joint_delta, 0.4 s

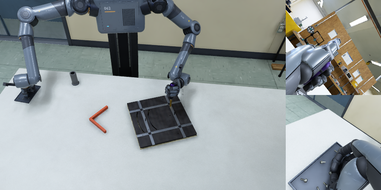R joints 32 87 -72 90 86 -82 -163, 333 -604 2, 9 -21 -97, -100 0 -9, 0, tips 17 37 108, 25 55 109, 6 44 75, -13 41 67. L joints -6 54 -35 102 34 42 96, 512 207 183, 25 -94 22, -93 -30 -20, 0, tips 70 -93 79, 25 -47 84, 6 -36 73, -13 -37 73. Torso joints 655. Base. Camera 1411 43 1087, -69 5 -73, 7 100 0

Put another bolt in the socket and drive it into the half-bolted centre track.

R501499500499500499500501t500503500i500495500m500500500r500500499 L499497497495504500504500t497498500i500500498m500499495r500500496 B500500500
